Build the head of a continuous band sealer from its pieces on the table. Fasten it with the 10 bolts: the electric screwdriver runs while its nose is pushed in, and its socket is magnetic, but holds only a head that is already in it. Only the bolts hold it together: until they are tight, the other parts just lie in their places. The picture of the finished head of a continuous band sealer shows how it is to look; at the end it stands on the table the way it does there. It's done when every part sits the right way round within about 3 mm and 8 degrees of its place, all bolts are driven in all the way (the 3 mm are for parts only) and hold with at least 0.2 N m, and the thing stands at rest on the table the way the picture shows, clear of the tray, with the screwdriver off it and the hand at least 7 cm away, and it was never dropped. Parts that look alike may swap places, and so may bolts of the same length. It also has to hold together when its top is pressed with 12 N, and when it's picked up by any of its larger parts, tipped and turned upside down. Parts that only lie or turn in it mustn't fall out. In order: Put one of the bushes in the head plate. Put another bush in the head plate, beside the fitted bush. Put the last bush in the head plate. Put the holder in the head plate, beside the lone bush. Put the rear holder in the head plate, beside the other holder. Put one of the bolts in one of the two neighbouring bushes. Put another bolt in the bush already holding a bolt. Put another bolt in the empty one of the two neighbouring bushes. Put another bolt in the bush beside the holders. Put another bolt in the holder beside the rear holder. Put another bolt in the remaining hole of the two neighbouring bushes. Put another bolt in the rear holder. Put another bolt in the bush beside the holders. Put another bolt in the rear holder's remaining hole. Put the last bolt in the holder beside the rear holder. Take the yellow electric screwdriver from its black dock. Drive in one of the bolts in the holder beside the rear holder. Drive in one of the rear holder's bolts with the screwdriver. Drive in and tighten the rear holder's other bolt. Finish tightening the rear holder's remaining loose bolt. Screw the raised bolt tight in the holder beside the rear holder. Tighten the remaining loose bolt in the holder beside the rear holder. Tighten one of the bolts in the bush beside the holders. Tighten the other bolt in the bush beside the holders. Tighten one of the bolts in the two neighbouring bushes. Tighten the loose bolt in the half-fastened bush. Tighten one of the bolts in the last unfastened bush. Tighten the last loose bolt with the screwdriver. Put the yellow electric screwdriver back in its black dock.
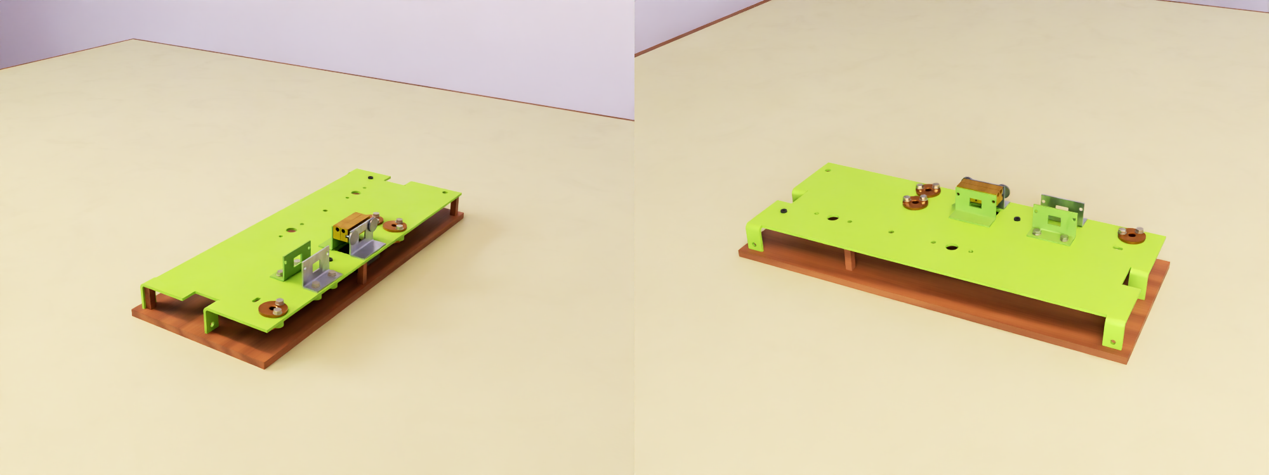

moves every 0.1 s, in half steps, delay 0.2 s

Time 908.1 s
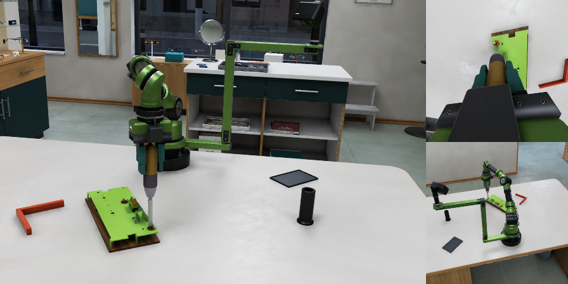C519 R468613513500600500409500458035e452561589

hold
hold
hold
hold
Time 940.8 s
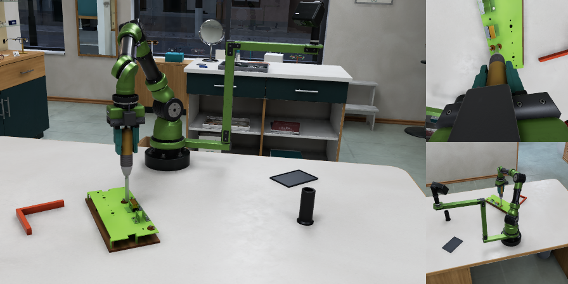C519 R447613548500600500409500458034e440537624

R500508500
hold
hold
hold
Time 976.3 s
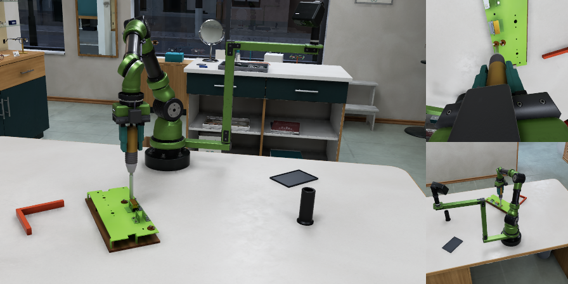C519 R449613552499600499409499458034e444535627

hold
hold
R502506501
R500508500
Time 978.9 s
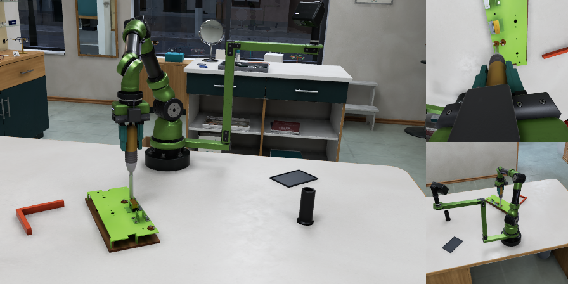C519 R449612552500600500409500458034e443535628

hold
hold
hold
hold
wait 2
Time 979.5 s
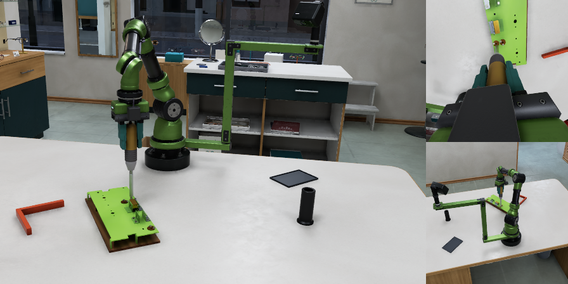C519 R449611552500600500409500458034e444535628

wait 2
R500496500
R500488500
R500480500
R500470500
R502466501
R502474501498500499500
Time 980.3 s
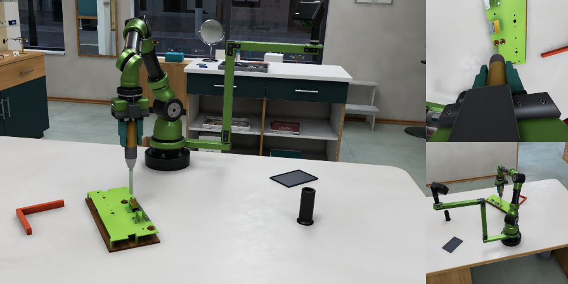C519 R449608552500600500409500458034e444534628

R502484501496500499500
hold
R500496500500500500500
hold
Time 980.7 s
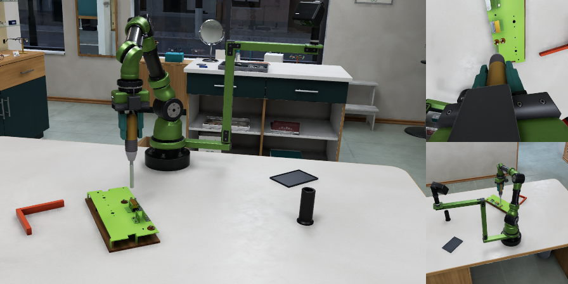C519 R449603552501600498409500458034e446533630

hold
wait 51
R499500502
R496504502
R496508502
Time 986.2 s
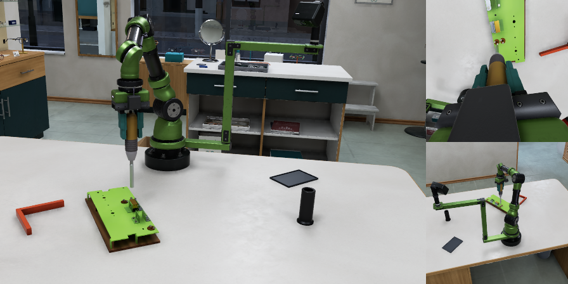C519 R449603552501600498409500458034e446533630

R496516502
R499522502
R500524500
R503522500e488506495
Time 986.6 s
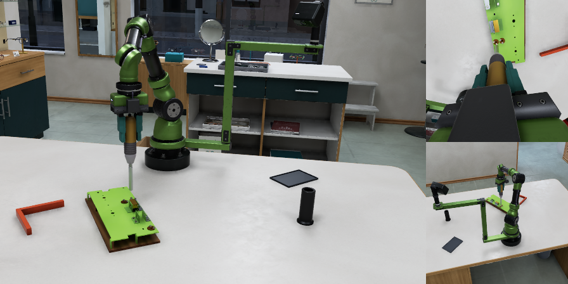C519 R448607553501600498409500458034e446533630

R502516501
R500510500
R498504499
R500502500
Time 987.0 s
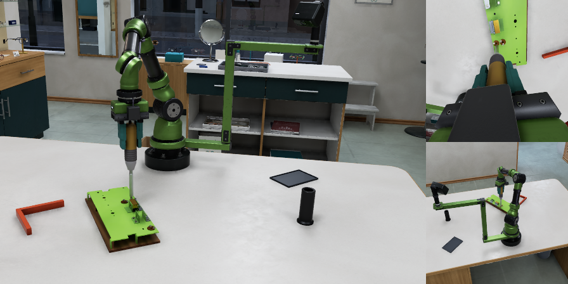C519 R449611553501600498409500458034e443534629

hold
R502500501
R502504501
R503510503
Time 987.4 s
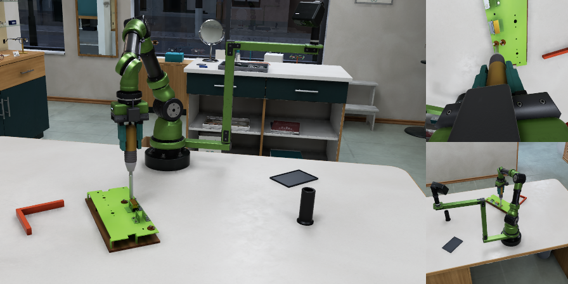C519 R449612553501600498409500458034e443534629

R503512503
R502510501
R500510503
hold
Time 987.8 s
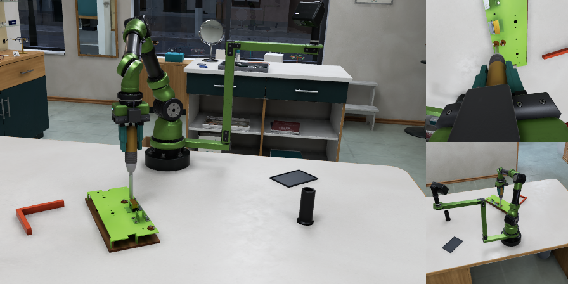C519 R449613553500600498409499458034e444534629

hold
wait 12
R502510501
hold
hold
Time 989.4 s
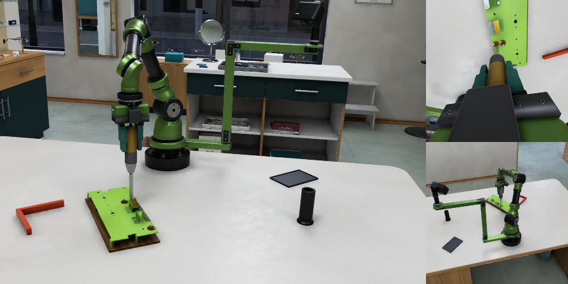C519 R449613553500600498409499458034e443534629

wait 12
R500508503
R499502502
R498494499
R498492499
R498494499
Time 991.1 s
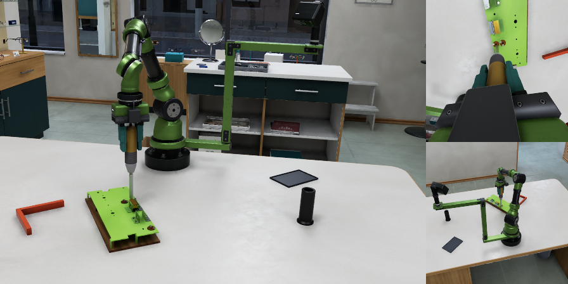C519 R449613553500600498409499458034e443534629

hold
hold
R500496500
hold
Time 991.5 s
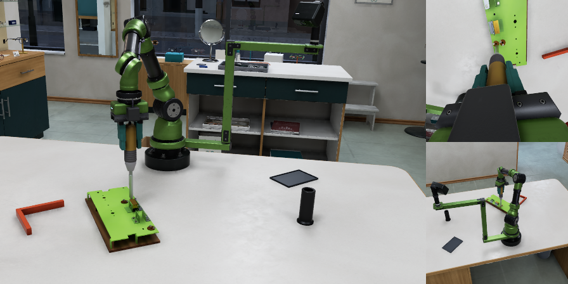C519 R449611553501600498409500458034e443534629

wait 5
R500500500
R500502500
hold
R502500501
R503498503
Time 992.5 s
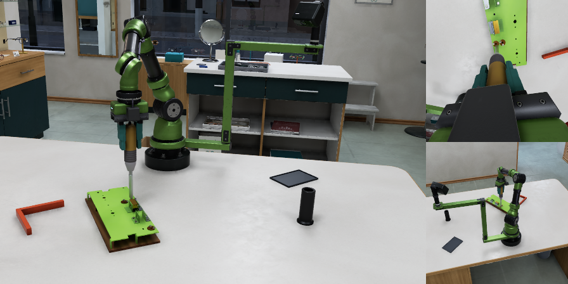C519 R449611553501600498409500458034e443534629

hold
hold
R500500500
R500506500
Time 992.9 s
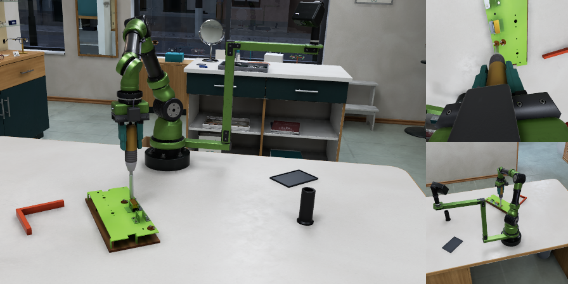C519 R449612553501600498409500458034e444534629

R499512502
R500512503
hold
R502508501
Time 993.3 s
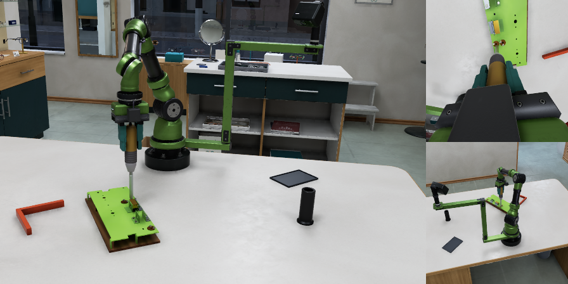C519 R449612553500600498409500458034e444534629

R502510501
hold
hold
hold
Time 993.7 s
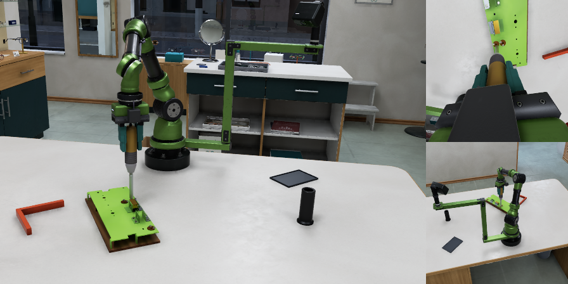C519 R449613553500600498409499458034e444534629

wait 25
R500506503
R499498502
R498492499
R498492499
R498494499
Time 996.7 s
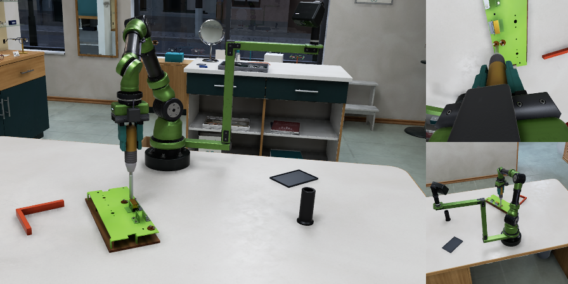C519 R449612553501600498409500458034e444534629

R498494499
hold
hold
hold
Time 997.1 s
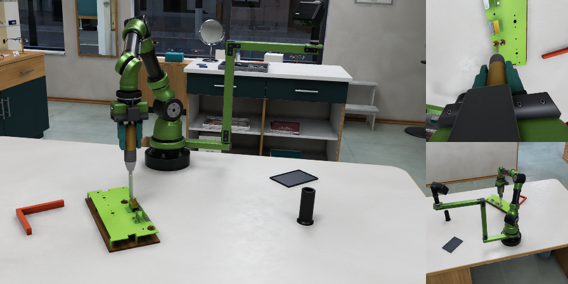C519 R448611553501600498409500458034e444534629

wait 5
R500502500
hold
R500500503
R502498504
R503498503
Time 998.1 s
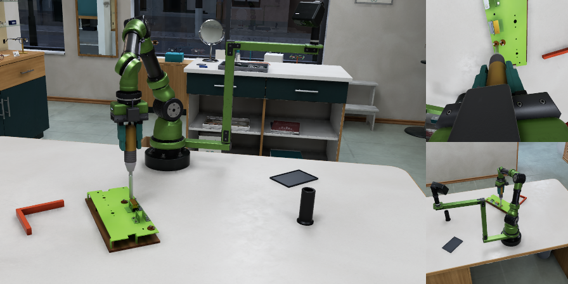C519 R448612553501600498409500458034e443534629

hold
R502498501
R502502501
R500508500
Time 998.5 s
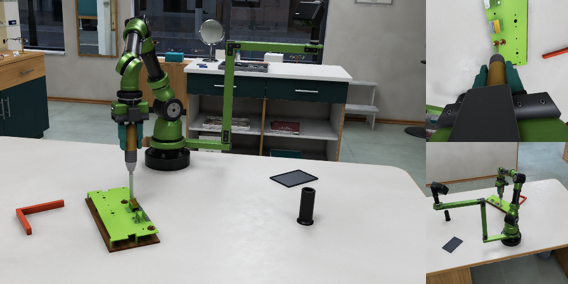C519 R449612553501600498409500458034e444534629

R500512500
R502512501
R502510501
hold
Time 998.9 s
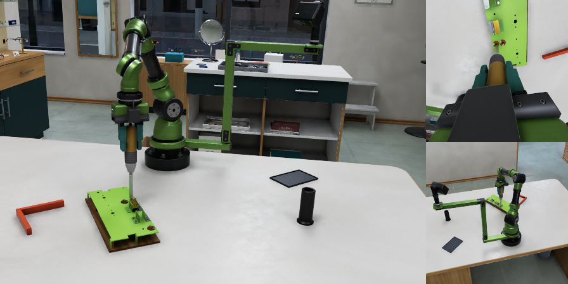C519 R449613553500600498409499458034e444534629

hold
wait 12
R502502501
R502496501
R500500503
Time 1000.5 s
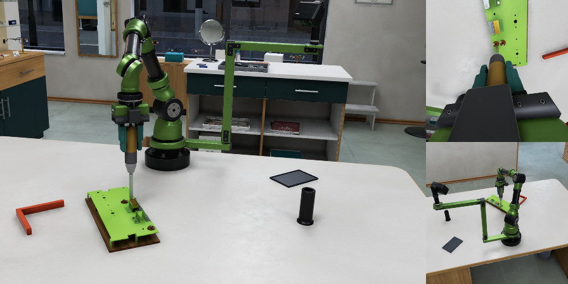C519 R449613553500600498409499458034e444534629

R499510504
hold
hold
R500506500
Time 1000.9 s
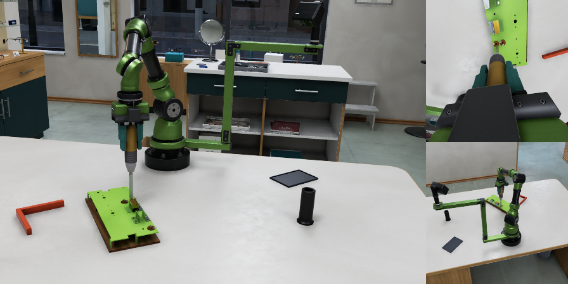C519 R449612553500600498409499458034e444534629

hold
hold
R500506500
hold
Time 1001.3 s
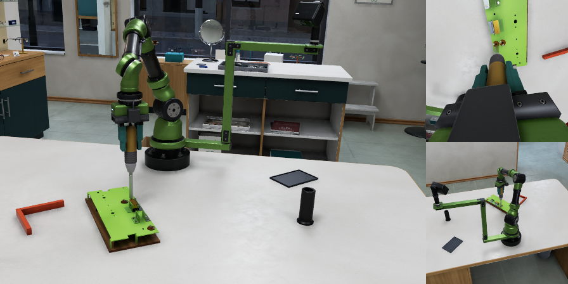C519 R449613553501600498409500458034e444534629

R503506500
hold
hold
R503506503
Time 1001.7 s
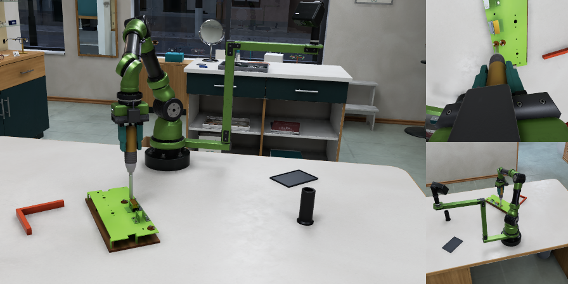C519 R449613553500600498409500458034e444534628

hold
R502506504
hold
R499506504
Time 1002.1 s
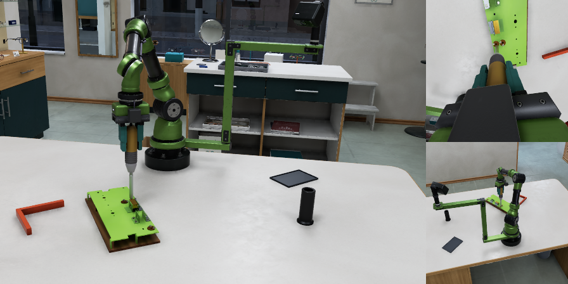C519 R449613553500600498409499458034e444534629

hold
R499506502
R500506500
R500508500
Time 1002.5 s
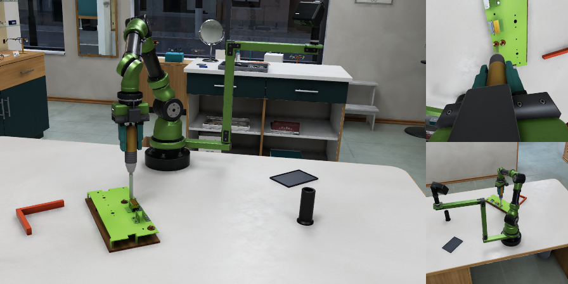C519 R449613553500600497409499458034e444534629

R502510501
hold
hold
hold
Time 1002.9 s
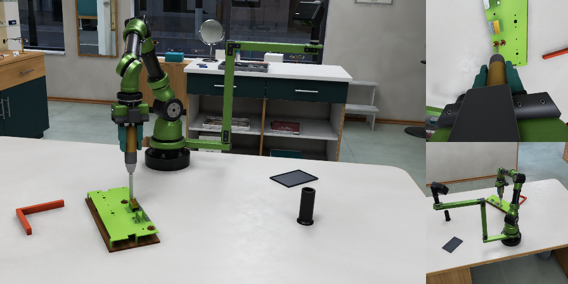C519 R449613553500600498409499458034e444534629

hold
hold
hold
hold
hold
hold
hold
hold
hold
hold
hold
hold
R500510503
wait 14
R502506501
R500500500
R499494502
R497492500
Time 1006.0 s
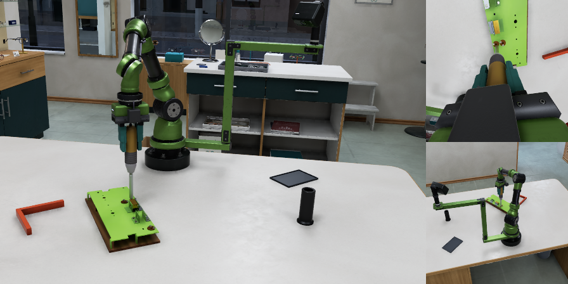C519 R449613553500600498409499458034e444534629

R498492499
R498490499
R500492500
hold
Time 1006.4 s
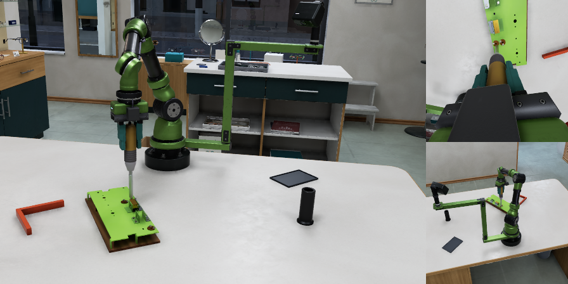C519 R449611553501600498409500458034e444534629

hold
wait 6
R500492500
R500484500
R501472498
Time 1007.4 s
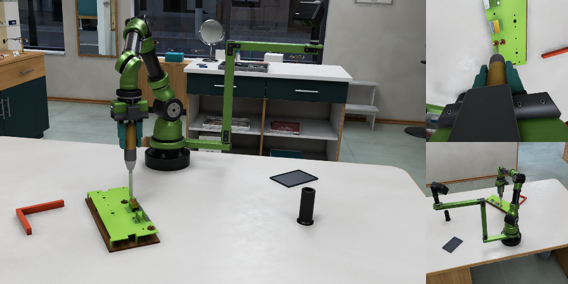C519 R449611553501600498409500458034e444534629

R501466498
R504470498
R504480498
R503490500
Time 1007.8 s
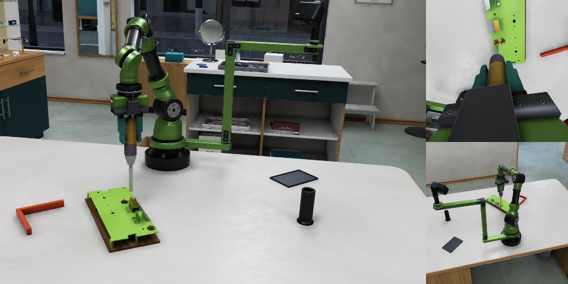C519 R449606553501600498409500459034e445533630

hold
hold
hold
hold
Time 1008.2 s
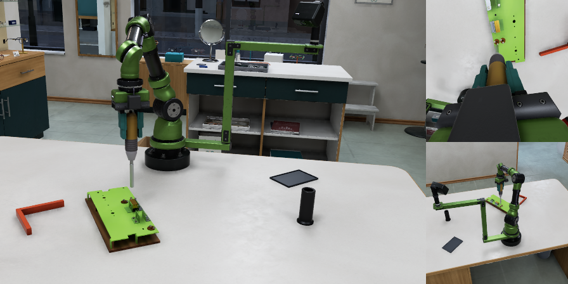C519 R449603553501600498409500458034e446533630

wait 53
R497502500
R496508502
R496514502e487504500
R497520500
R498524499
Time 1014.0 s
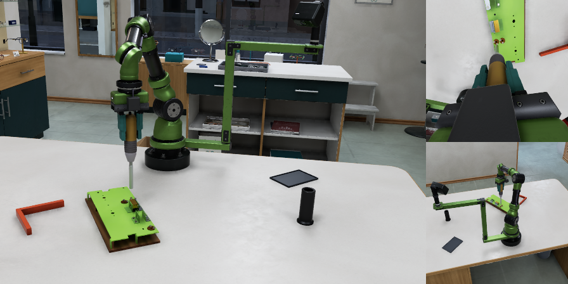C519 R449604553501600498409500458034e446533630

R500524500
R500518500
R502510501
R500504500
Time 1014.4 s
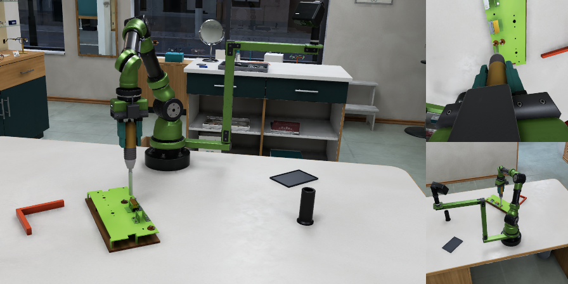C519 R448610553501600498409500458034e443534629

hold
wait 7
R500500500
R503502500
hold
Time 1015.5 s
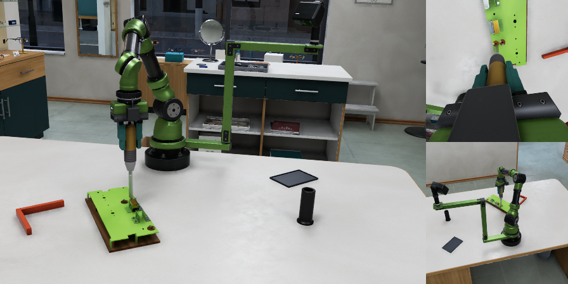C519 R448611553501600498409500458034e443534629

R502498501
R503498503
hold
hold
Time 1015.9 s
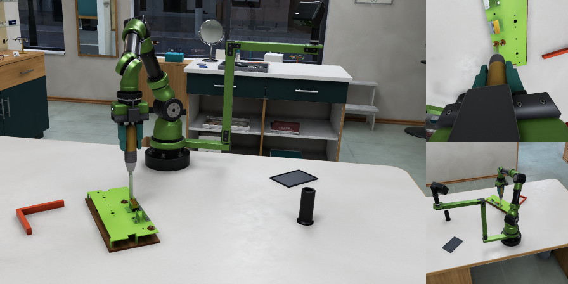C519 R449612553501600498409500458034e443534629

R500500500
R500508500
R502512501
R502512501
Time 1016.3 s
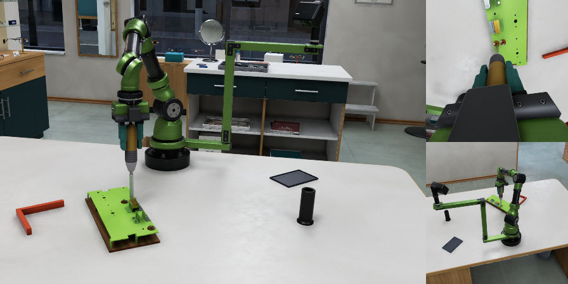C519 R449612553500600498409500458034e443534629

R502510501
hold
hold
hold
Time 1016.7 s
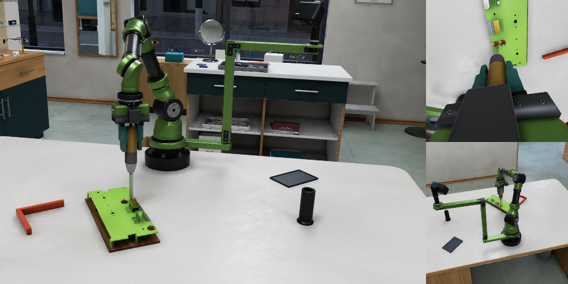C519 R449613553500600498409499458034e443534629

hold
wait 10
R499500502
R497492500
R497492500
